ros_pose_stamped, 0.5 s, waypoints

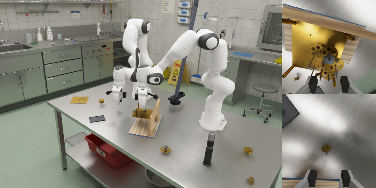R 404 -253 100, 0 0 -100, -86 -50 0, 44. L 431 8 170, 0 -1 -100, 75 66 -1, 42. Camera 1508 967 858, -68 -62 -39, -68 73 3
right_pose: {position: {x: 0.4041, y: -0.2530, z: 0.1002}, orientation: {x: 0.867, y: -0.498, z: -0.003, w: 0.000}}
right_gripper: {position: 0.0444}
left_pose: {position: {x: 0.4312, y: 0.0084, z: 0.1699}, orientation: {x: -0.410, y: -0.912, z: 0.003, w: 0.000}}
left_gripper: {position: 0.0416}

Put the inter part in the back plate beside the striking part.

right_pose: {position: {x: 0.4040, y: -0.2527, z: 0.1003}, orientation: {x: 0.867, y: -0.498, z: -0.003, w: 0.000}}
left_pose: {position: {x: 0.4310, y: 0.0091, z: 0.1791}, orientation: {x: -0.410, y: -0.912, z: 0.003, w: 0.001}}
